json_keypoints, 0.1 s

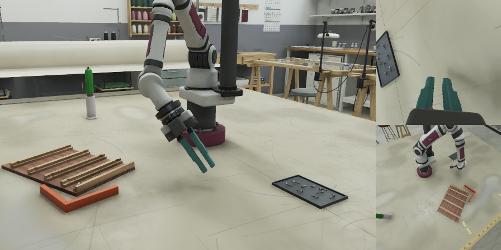R 171 348 57, -41 47 -78, 72 -36 -59, 12. Camera 574 1058 379, -43 -87 -26, -90 44 0
{"arm": {"points": [220.2, 291.2, 151.0, 159.9, 353.6, 66.6, 183.0, 342.1, 47.7]}}

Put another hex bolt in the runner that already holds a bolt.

{"arm": {"points": [176.7, 314.4, 152.2, 112.9, 369.6, 65.4, 140.4, 366.7, 49.2]}}
